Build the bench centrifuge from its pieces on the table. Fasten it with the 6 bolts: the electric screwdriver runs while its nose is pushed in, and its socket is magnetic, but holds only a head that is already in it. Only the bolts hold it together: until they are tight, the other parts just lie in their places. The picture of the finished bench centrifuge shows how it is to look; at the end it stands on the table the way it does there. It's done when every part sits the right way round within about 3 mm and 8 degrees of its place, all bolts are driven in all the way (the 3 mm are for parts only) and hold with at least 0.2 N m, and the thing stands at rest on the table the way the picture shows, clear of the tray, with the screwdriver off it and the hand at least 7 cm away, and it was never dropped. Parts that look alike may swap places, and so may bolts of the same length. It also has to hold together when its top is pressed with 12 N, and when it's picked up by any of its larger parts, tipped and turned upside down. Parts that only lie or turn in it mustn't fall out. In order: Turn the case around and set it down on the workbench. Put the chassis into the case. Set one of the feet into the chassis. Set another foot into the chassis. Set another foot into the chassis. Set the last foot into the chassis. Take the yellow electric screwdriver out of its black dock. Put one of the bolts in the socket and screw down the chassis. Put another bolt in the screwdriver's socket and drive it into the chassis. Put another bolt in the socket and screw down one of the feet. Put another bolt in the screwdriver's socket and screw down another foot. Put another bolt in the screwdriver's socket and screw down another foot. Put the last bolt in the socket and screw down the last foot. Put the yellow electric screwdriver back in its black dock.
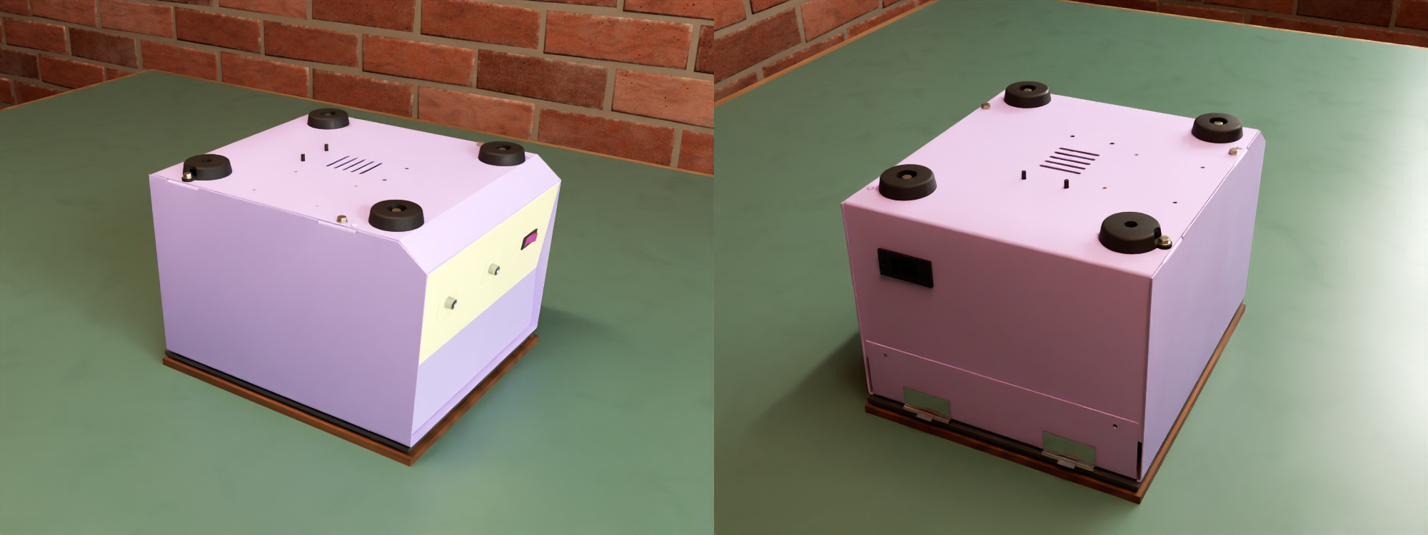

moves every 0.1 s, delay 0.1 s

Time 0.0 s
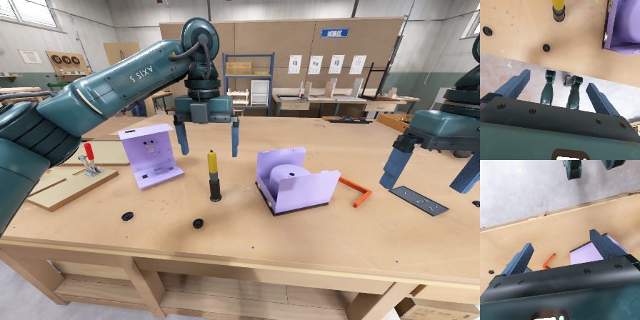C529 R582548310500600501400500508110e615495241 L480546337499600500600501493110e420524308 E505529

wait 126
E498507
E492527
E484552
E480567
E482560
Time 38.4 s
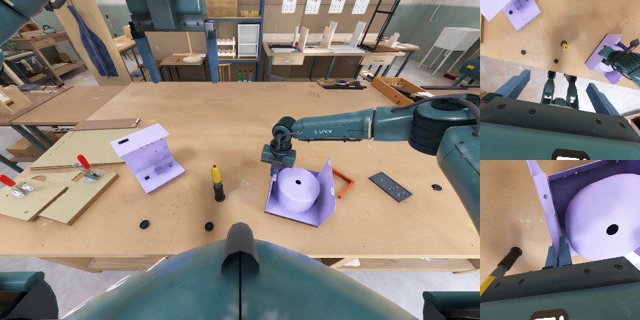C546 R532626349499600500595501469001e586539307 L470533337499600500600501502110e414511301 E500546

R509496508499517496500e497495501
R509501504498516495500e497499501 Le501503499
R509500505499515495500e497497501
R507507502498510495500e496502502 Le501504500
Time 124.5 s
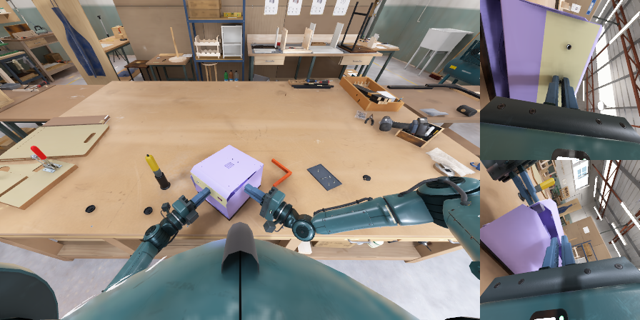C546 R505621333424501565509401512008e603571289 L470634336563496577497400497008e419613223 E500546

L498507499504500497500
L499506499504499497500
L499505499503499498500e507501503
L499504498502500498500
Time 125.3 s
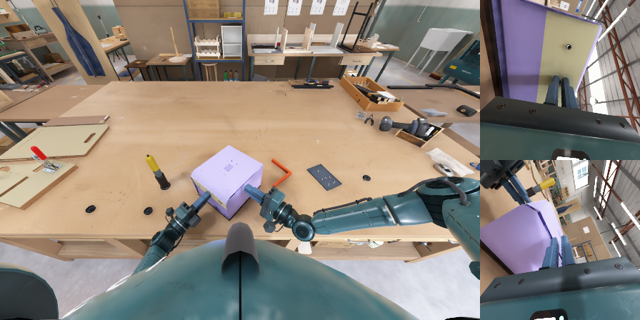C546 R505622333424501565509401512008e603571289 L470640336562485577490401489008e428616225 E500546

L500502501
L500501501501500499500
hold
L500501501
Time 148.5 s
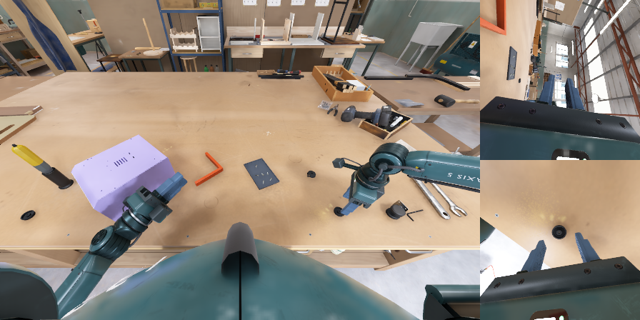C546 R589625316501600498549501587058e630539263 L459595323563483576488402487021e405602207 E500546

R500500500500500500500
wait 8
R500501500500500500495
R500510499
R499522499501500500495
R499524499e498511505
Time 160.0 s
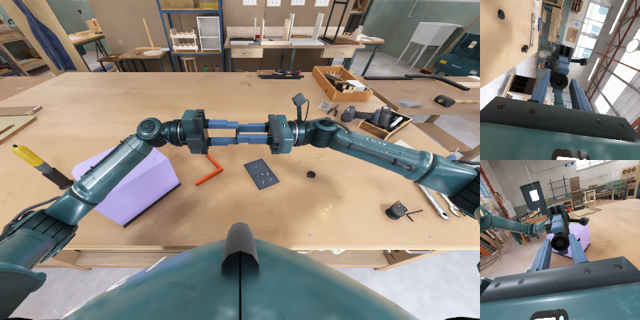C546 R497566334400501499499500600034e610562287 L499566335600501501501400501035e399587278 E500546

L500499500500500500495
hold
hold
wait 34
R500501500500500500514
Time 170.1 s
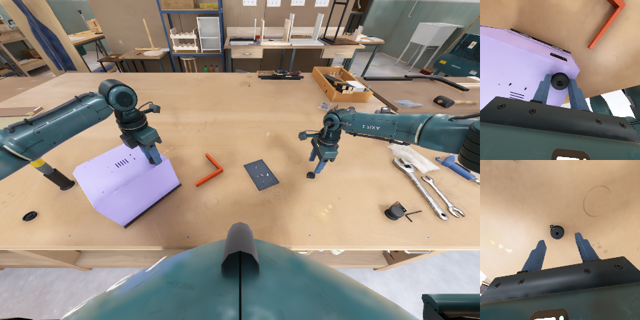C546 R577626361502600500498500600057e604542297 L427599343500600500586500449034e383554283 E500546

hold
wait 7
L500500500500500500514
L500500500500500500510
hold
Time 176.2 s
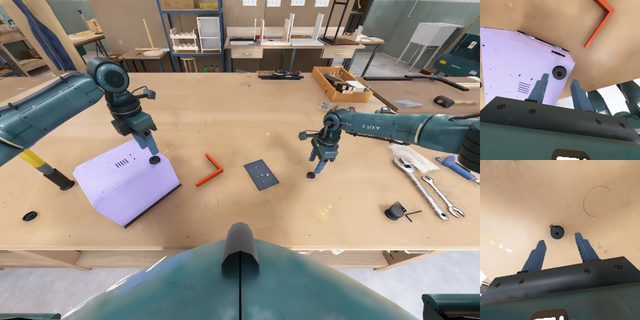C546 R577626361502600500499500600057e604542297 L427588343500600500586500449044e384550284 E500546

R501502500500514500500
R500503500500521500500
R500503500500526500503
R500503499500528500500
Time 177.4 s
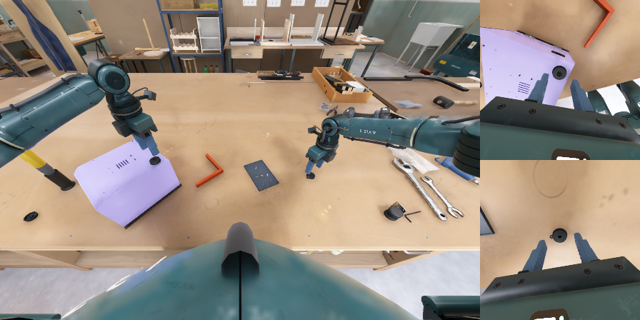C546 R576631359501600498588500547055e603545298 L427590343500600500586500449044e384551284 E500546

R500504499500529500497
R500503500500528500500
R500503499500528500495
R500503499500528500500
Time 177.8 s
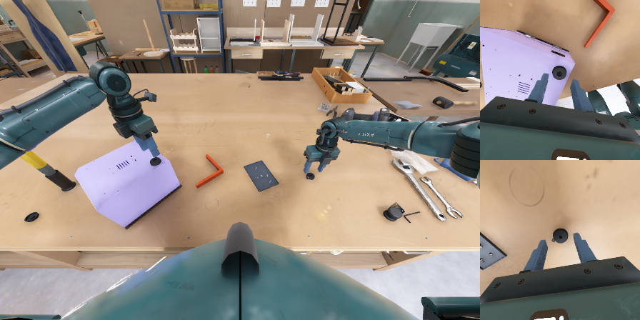C546 R576633359500600498600500507050e603545298 L427590343500600500586500449044e384551284 E500546

R500503499500529500500
R500503499500528500500
R500503499500528500500e498497502
R500503500500528500500
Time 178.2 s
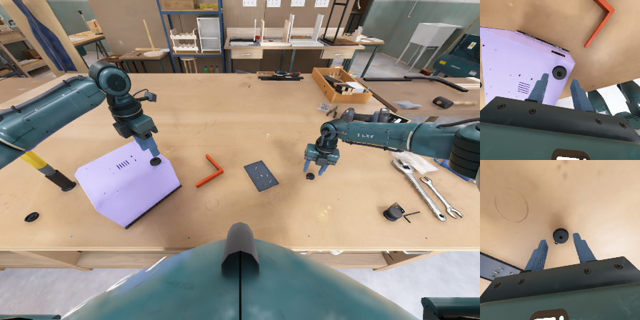C546 R575634358499600498594500465050e603545298 L427590343500600500586500449044e384551284 E500546

R500503500500528500503
R500503499500528500500
R500504499500527500497
R500504500500525500500
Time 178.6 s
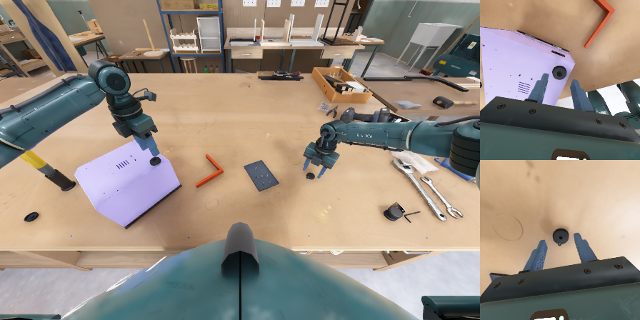C546 R575635359499600499572500430052e602544299 L427590343500600500586500449044e384551284 E500546

R500505500500521500500
R500506500500514500500
R500507500500508500500
R500507500
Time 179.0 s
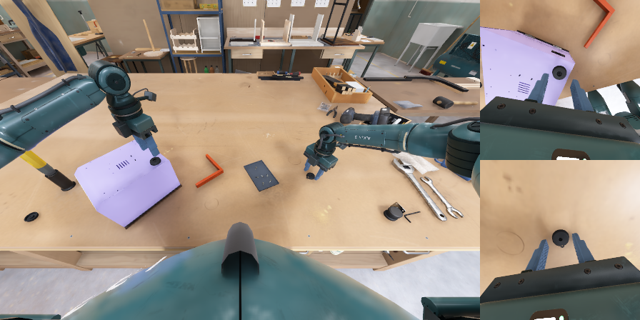C546 R575638359499600499551500414047e601545299 L427590343500600500586500449044e384551284 E500546

R500506500500500500495
hold
R500501500
R500500500500500500495
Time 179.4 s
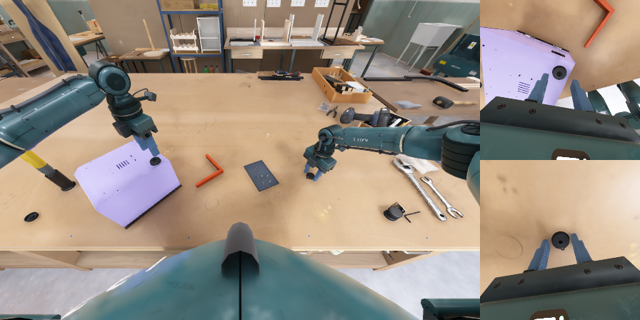C546 R575640359499600499550500413042e601547299 L427590343500600500586500449044e384551284 E500546

hold
R500500500500500500495
hold
R500500500500500500495
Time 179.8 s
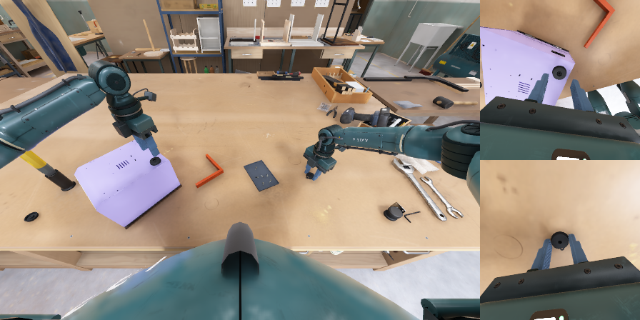C546 R574640359499600499550500413033e601547299 L427590343500600500586500449044e384551284 E500546

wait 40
R500497500 L500499500
R500487500 L500497499
R500475500 L500495499
R499464500 L499493500
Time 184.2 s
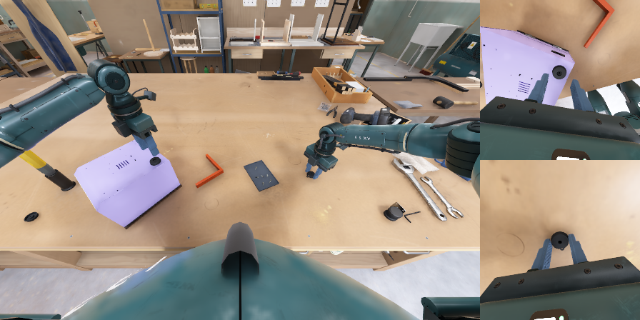C546 R574636359499600499550500413033e601545299 L427589343500600500586500449044e384551284 E500546

R499459500 L499491500
R499455500 L500491500
R500455498 L501491500
R500455499 L501491500
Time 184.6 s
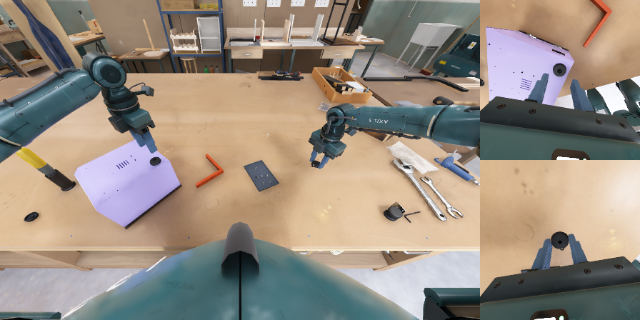C546 R574618359499600500550500413033e605537296 L427585343500600500586500449044e384549285 E500546

R500455500 L500491500e499491500
R500455500 L500492500
R500457500 L500492500e499491500
R500465501 L500493500
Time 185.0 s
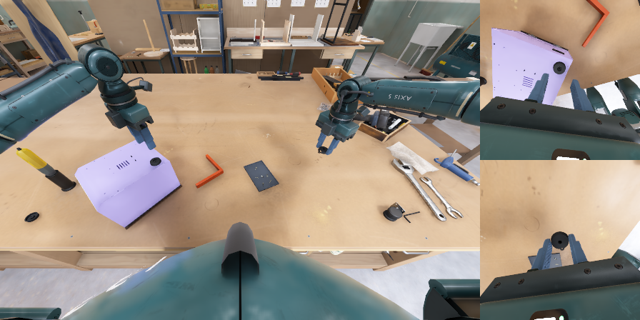C546 R574599359499600500550500413033e608529293 L427582343500600500586500449044e384547285 E500546

R500474502 L499494501
R500487501 L500497500
hold
hold
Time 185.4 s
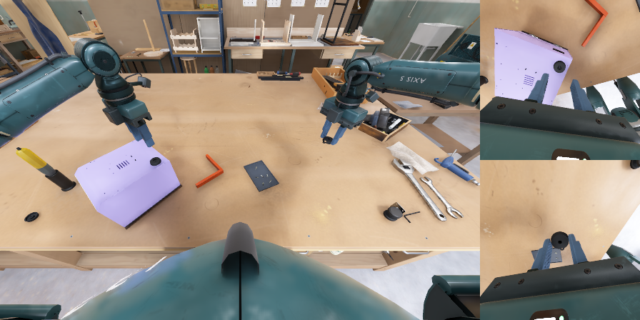C546 R574590359499600499550500413033e608524292 L427580343500600500586500449044e384545285 E500546

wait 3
B500501500
B500503500
B500505500
B500507500
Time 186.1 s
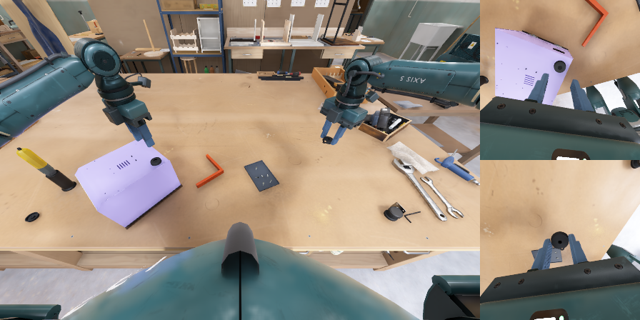C546 R574590359499600499550500413033e608524292 L427580343500600500586500449044e384545285 E500546

B500509500
B500511500
B500513500
B500514500
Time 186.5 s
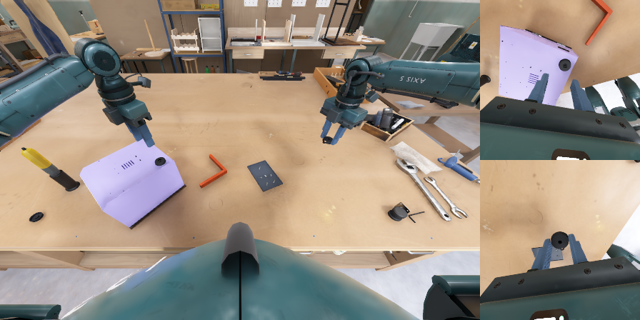C546 R574590359499600499550500413033e608524292 L427580343500600500586500449044e385545285 E500546

B500516500
B500518500
B500520500
B500522499
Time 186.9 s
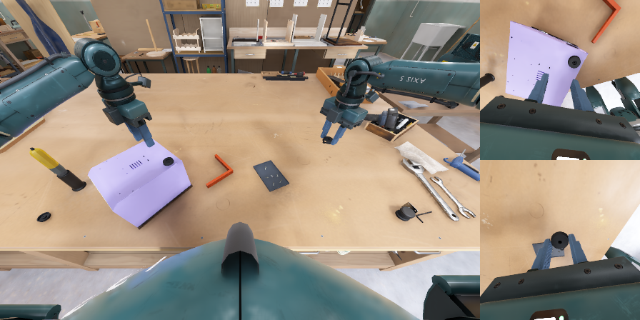C546 R574590359499600499550500413033e609524292 L427580343500600500586500449044e385545285 E500546

B500524499
B500525500
B500526500
B500527500
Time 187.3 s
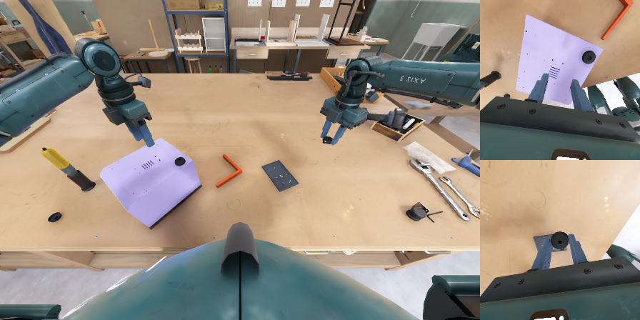C546 R574590359499600499550500413033e609524292 L427580343500600500586500449044e386545285 E500546

B500529500
B500531500
B500532499
B500533499
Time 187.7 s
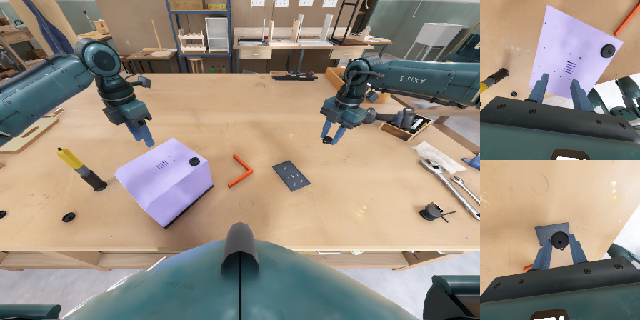C546 R574590359499600499550500413033e609524292 L427580343500600500586500449044e386545285 E500546

B500534500
B500536500
B500537500
B500537500
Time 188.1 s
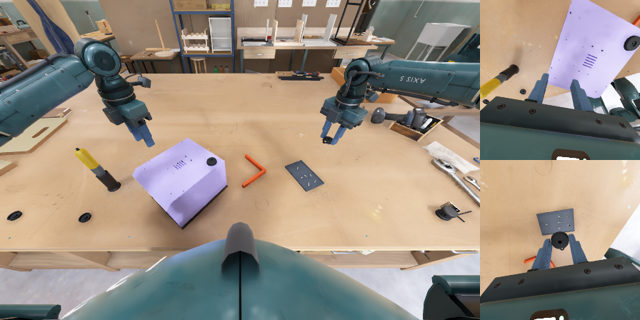C546 R574590359499600499550500413033e610524292 L427580343500600500586500449044e386545285 E500546

B500538500
B500539499
B500539499
B500540500
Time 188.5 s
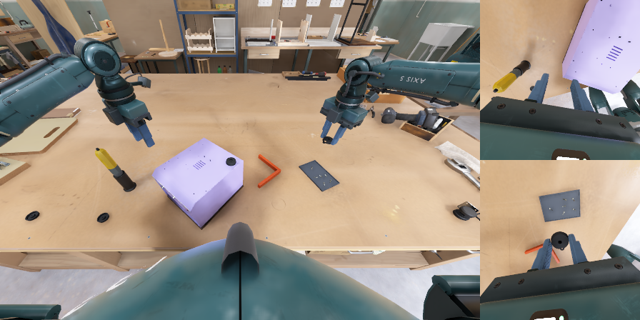C546 R574590359499600499550500413033e610524292 L427580343500600500586500449044e386545285 E500546

B500540500
B500541500
B500541500
B500542500
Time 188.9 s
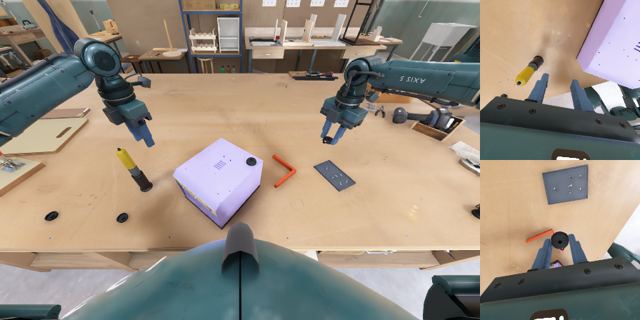C546 R574590359499600499550500413033e610524292 L427580343500600500586500449044e386545285 E500546

B500542499
B500542499
B500541500
B500541500
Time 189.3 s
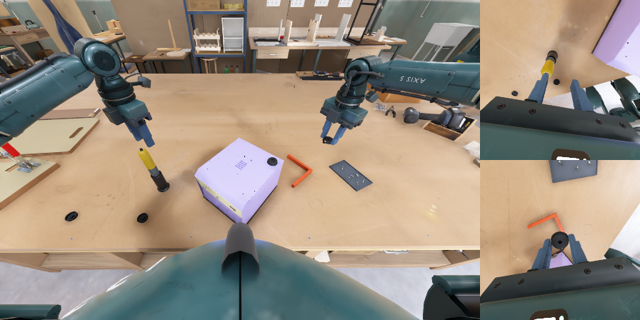C546 R574590359499600499550500413033e610524292 L427580343500600500586500449044e386545285 E500546

B500541500
B500541499
B500540499
B500539500
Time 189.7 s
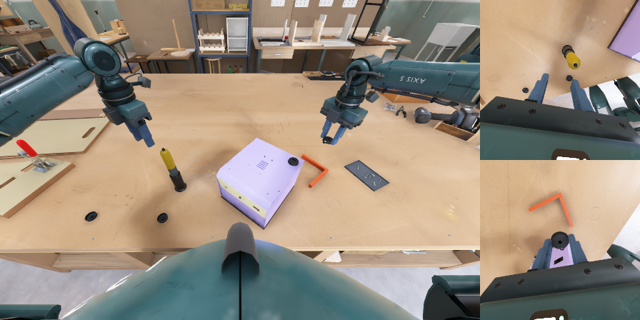C546 R574590359499600499550500413033e610524292 L427580343500600500586500449044e387545285 E500546

B500539500
B500538500
B500538499
B500537500
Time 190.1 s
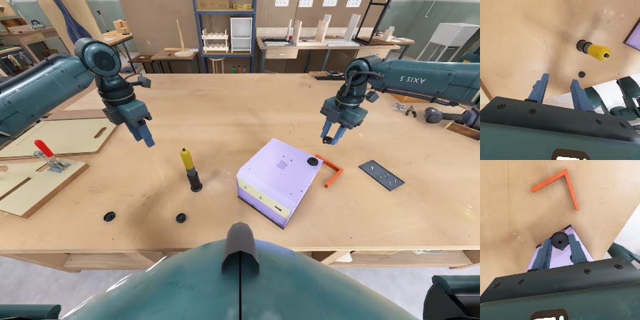C546 R574590359499600499550500413033e610524292 L427580343500600500586500449044e386545285 E500546

B500535500
B500534500
B500533499
B500532499
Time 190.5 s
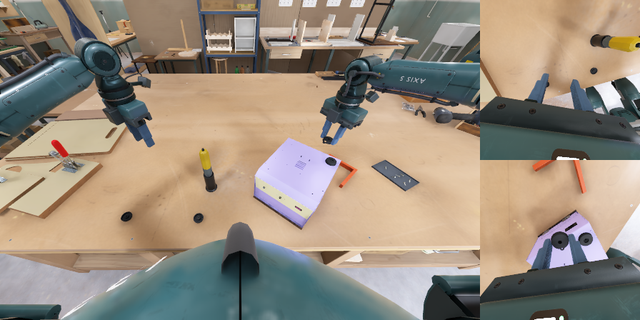C546 R574590359499600499550500413033e609524292 L427580343500600500586500449044e386545285 E500546

B500531500
B500530500
B500528500
B500526500
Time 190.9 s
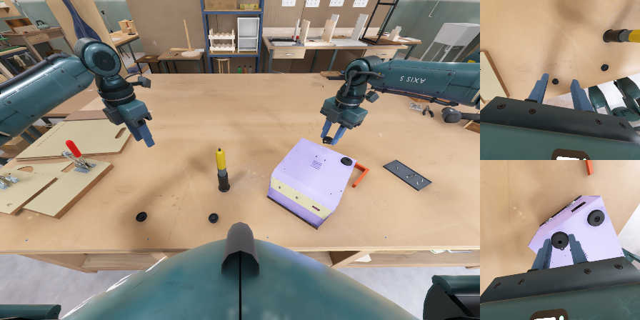C546 R574590359499600499550500413033e609524292 L427580343500600500586500449044e386545285 E500546

B500525500
B500524500
B500522500
B500520500
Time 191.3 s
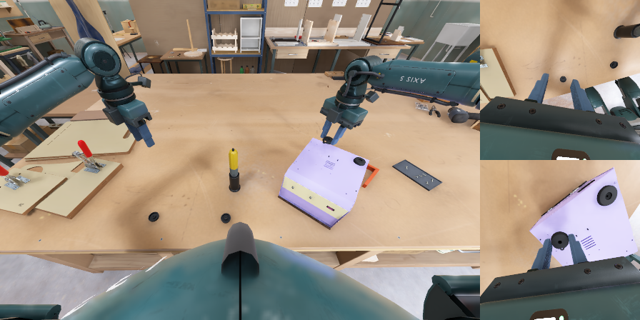C546 R574590359499600499550500413033e609524292 L427580343500600500586500449044e386545285 E500546

B500518499
B500516499
B500515500
B500513500
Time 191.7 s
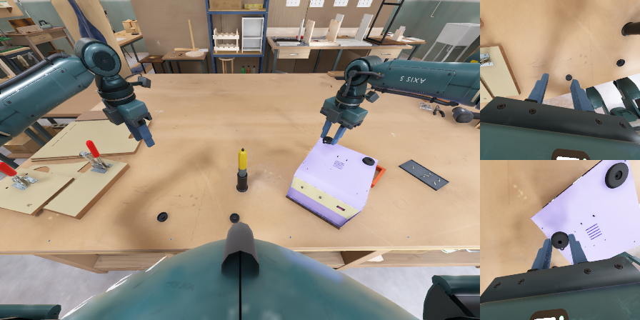C546 R574590359499600499550500413033e608524292 L427580343500600500586500449044e385545285 E500546

B500511500
B500509500
B500507500
B500505500
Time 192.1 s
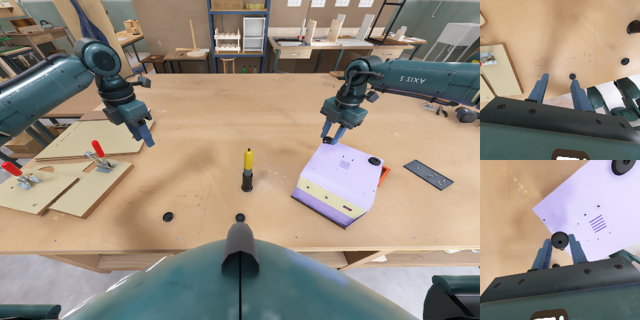C546 R574590359499600499550500413033e608524292 L427580343500600500586500449044e385545285 E500546

B500503500
hold
hold
hold
hold
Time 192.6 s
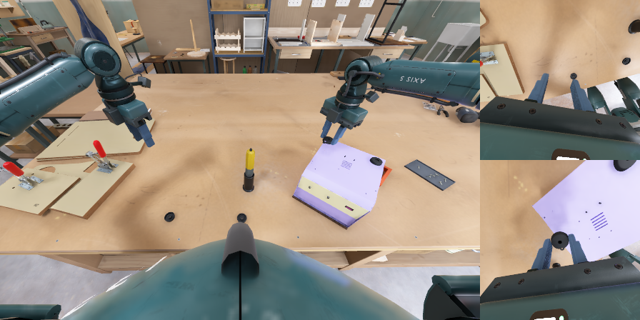C546 R574590359499600499550500413033e608524292 L427580343500600500586500449044e384545285 E500546

hold
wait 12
R500497500500504500500
R500492500500510500500
R502487501500517500500
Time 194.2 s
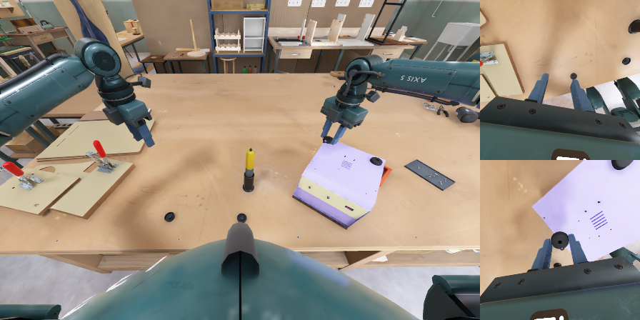C546 R574589359499600499546500411033e608524292 L427580343500600500586500449044e384545285 E500546

R503484503500523500500
R505484504500525500500
R506484506500526500500
R509488508500526500500
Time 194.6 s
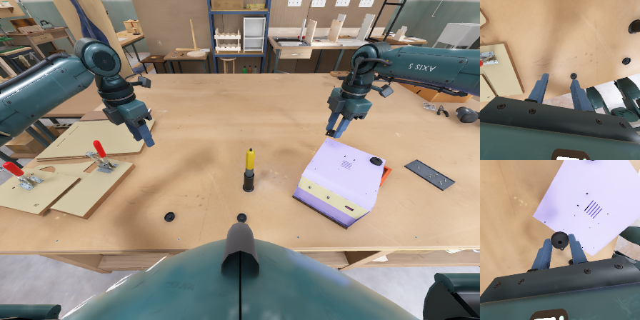C546 R576583361499600500514500401033e607522292 L427580343500600500586500449044e384545285 E500546

R512493510500525500500
R513501510500526500500
R512508510500526500500
R511513508500526500500
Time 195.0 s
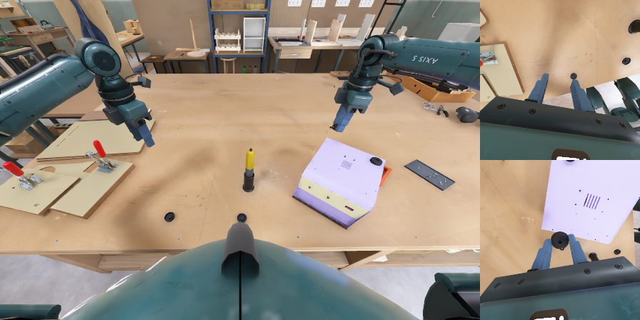C546 R581581366499600500475500403033e605521293 L427580343500600500586500449044e384545285 E500546

R508516506500525500500
R505516503500522500500
R502513502500518500500
R501508501501511500500
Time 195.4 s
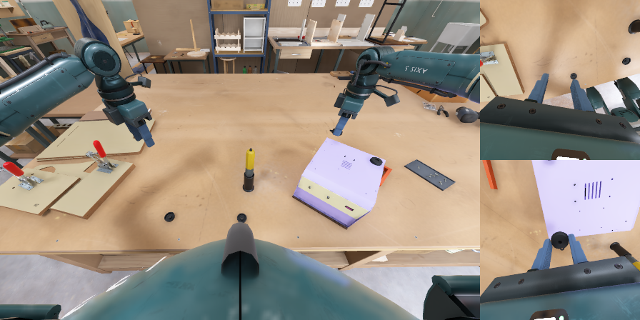C546 R584587368499600501444500417033e604524295 L427580343500600500586500449044e384545285 E500546

hold
hold
hold
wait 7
R500504500
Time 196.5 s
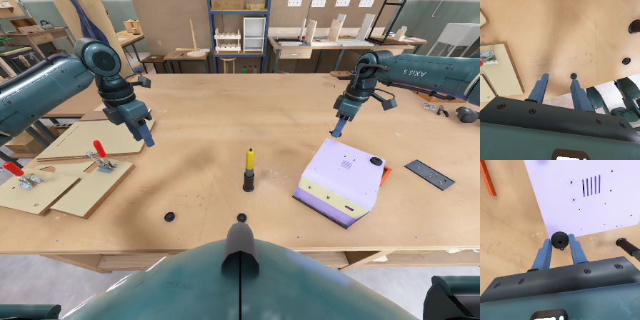C546 R585589369499600502438500421033e605524295 L427580343500600500586500449044e384545285 E500546

R500511500e498501502
R500520500500499500500
R500525500
R500522499500499500500
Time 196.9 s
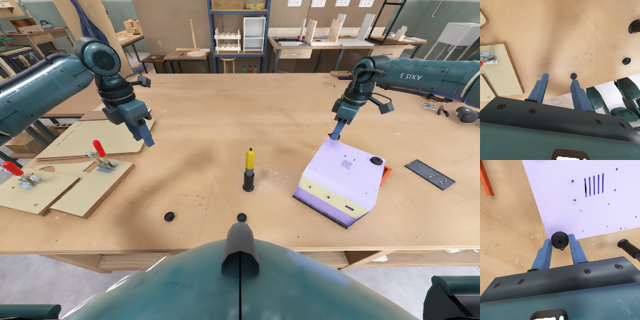C546 R585593369499600502439501421033e604525295 L427579343500600500586500449044e384545285 E500546

R500514499
R500507500
R500504500
hold
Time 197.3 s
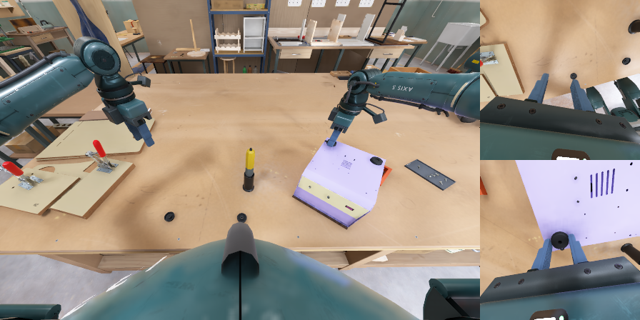C546 R585599369499600502439501421033e604528296 L427579343500600500586500449044e384545285 E500546

R499504500
hold
hold
hold
hold
R499504500
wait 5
R500503500
hold
hold
hold
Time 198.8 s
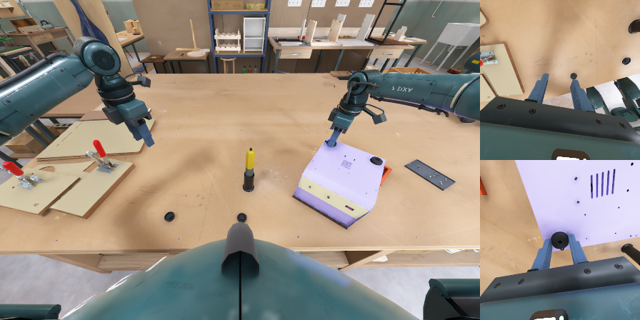C546 R585599369499600502439501421033e604528296 L427579343500600500586500449044e384545285 E500546

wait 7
R500503500500500500514
R500503500500500500511
hold
hold
hold
hold
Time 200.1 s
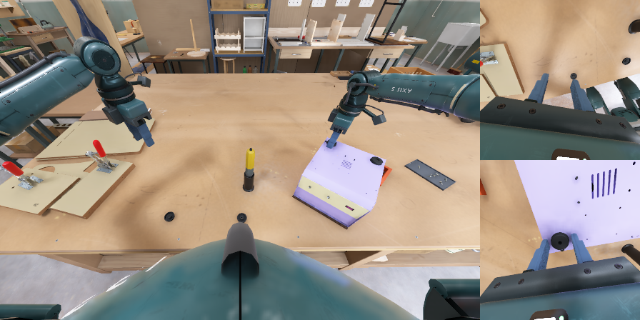C546 R585600368499600502439501420044e604528296 L427579343500600500586500449044e384545285 E500546

hold
R500495500
R500487499
R500477500
R500471500
